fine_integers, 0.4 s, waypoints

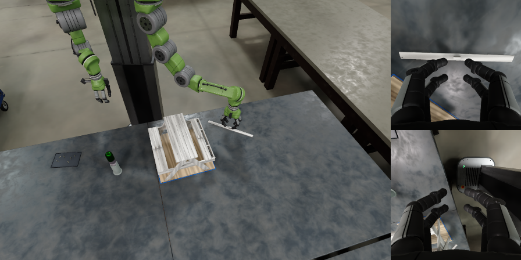R 236 -105 983, 0 2 -100, -100 -3 0, 32, tips 19 -24 147, 18 24 147, -18 24 147, -18 -24 146. L 295 625 819, -1 0 -100, 40 92 0, 32, tips 18 24 146, 18 -24 146, -18 -24 146, -18 24 146. Base. Camera 1208 404 1909, -62 1 -78, 0 100 0
23607,-10513,98319,-22476,21767,154,3205,1864,-2388,14687,1842,2418,14677,-1842,2400,14662,-1842,-2383,14647,29481,62495,81876,-6435,-30699,36,3162,1842,2367,14617,1842,-2394,14640,-1842,-2392,14640,-1842,2390,14639,0,0,0

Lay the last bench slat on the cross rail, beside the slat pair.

23609,-10500,98320,-22461,21761,185,3230,1864,-2435,14613,1842,2474,14604,-1842,2381,14657,-1842,-2417,14641,30141,62556,79204,-6438,-30758,-44,1944,1842,2300,14686,1842,-2306,14654,-1842,-2304,14653,-1842,2302,14652,0,6,1
